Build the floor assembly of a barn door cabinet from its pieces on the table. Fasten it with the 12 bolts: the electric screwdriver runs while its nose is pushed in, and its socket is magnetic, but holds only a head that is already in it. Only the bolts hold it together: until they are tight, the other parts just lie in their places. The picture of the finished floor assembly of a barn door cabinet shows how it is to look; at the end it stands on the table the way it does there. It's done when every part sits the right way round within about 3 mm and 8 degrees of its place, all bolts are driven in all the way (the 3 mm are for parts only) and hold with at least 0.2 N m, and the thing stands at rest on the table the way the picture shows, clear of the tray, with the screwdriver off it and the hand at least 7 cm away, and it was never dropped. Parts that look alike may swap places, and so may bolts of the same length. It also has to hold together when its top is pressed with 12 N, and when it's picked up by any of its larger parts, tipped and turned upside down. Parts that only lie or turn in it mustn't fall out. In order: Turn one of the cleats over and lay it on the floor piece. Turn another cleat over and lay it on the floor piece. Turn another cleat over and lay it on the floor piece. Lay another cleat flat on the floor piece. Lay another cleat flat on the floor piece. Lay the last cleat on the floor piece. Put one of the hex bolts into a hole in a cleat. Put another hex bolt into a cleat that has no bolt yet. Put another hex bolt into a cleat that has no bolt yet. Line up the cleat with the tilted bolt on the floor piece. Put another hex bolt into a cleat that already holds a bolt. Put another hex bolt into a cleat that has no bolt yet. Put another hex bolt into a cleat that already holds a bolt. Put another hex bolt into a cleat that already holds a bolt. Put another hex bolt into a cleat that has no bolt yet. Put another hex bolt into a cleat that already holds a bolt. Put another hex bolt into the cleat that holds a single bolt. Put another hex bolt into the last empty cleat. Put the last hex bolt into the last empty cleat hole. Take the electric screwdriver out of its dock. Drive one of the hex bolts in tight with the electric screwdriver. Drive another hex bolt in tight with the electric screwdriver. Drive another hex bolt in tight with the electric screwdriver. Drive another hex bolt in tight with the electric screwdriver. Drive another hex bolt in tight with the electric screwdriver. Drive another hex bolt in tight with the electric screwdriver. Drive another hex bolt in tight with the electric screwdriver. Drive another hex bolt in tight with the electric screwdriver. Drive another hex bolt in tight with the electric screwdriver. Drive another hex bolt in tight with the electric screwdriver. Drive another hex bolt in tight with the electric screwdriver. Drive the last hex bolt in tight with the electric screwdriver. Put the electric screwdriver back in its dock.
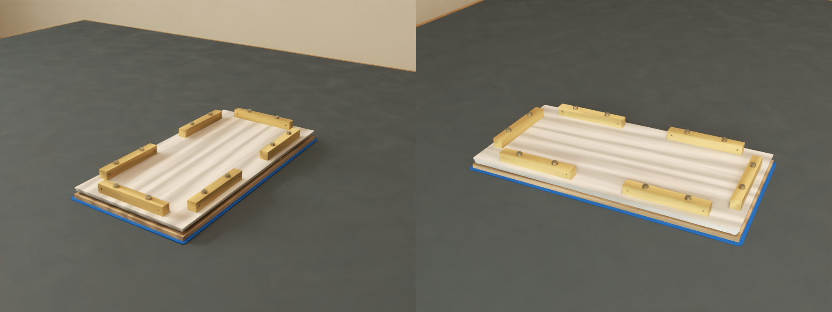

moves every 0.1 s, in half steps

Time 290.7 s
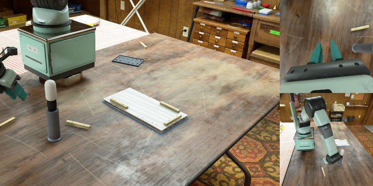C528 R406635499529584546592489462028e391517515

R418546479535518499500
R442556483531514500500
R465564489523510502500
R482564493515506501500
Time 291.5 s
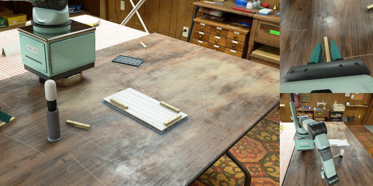C528 R392654494535571561587500450028e384547504

hold
hold
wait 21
R500506500
R498516502
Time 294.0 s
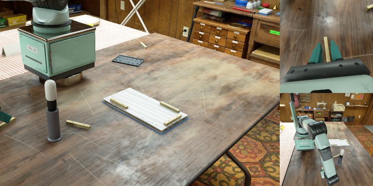C528 R392655494535571561587500450028e384547504

R498522502
R498520502500502500500
R500514500
hold
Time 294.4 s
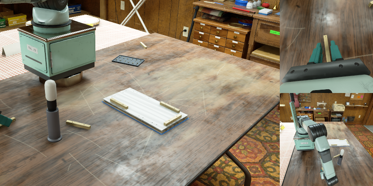C528 R392659495536571561586500449028e383550504

hold
R500500500500500500472
hold
hold
hold
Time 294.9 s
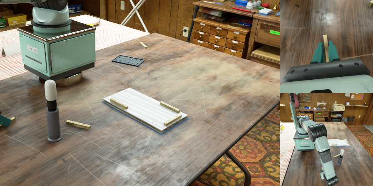C528 R392659495536571561586500449011e383550504

hold
hold
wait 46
R500490500
R502474500496500501500
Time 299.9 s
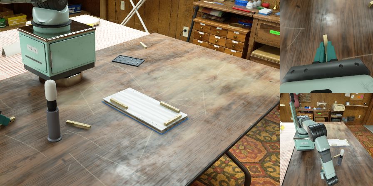C528 R392658495536571561586500449011e384550504

R506460501491500504500
R511460502481500508500
R515464501474502511500
R516470501468502512500
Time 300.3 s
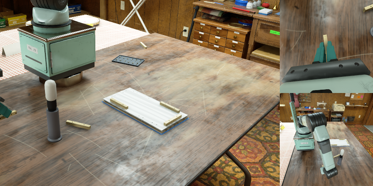C528 R394650495532581549586498449011e386535507

R522472498466502513500
R528474497462502514500
R534478495464502513500
R540482496462504516500
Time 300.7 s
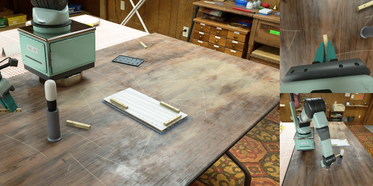C528 R399645495525593529586493449011e390518514

R542486496464504515500
R546488497462502516500
R548492497462502516500
R550496496464502515500
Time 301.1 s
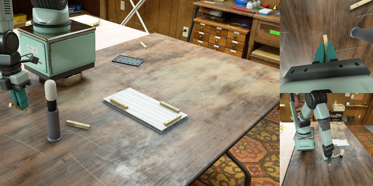C528 R409643494514599503586489450011e398508520

R550500494464502515500
R552504494462502516500
R556504493462504516500
R560504492464504515500
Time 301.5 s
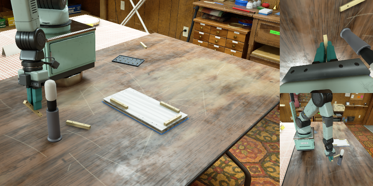C528 R421643493502596474586485451011e411506519

R564502492465502517500
R567502491465502519500
R574500494465502519500
R582500494465504519500
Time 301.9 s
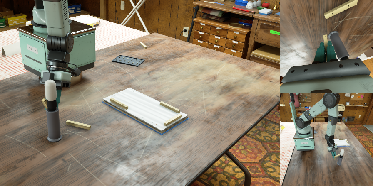C528 R435644491489587451587484454011e433510518

R597502493465504521500
R604502488470504522500
R609500487476504521500
R612500488483504520500
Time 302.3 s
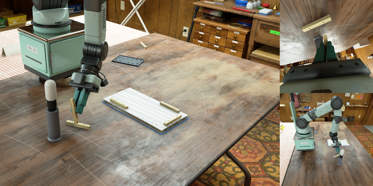C528 R454644489477574437588488454011e463519526

R610502489491504516500e580532545
R606508489499506515500
R598516491504506511500
R580524492508504509500
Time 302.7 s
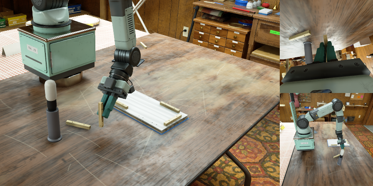C528 R478646487466569437587497450011e477526534

R554528493507502505500
R530528496504502501500
R512522500
R502512500
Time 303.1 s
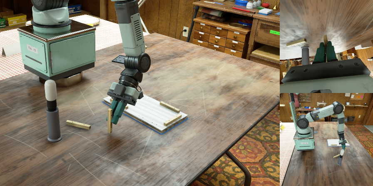C528 R484651487464571439586500449011e480532533

hold
hold
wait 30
R500502500
R500506498
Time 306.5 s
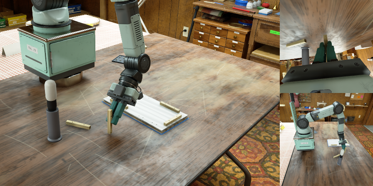C528 R484651487465571439586499449011e480533533

R500508500
R500506500
R500504502
hold
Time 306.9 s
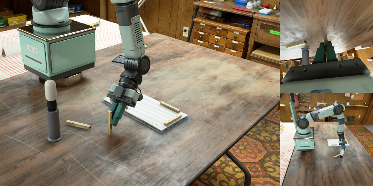C528 R484653487465571439586500449011e480534532

R500500500
hold
hold
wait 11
R500500500500500500526
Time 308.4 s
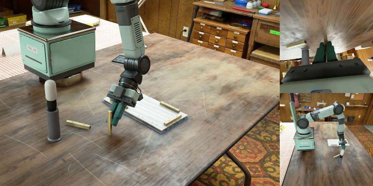C528 R484653487465571439586499449011e480534532

hold
hold
hold
hold
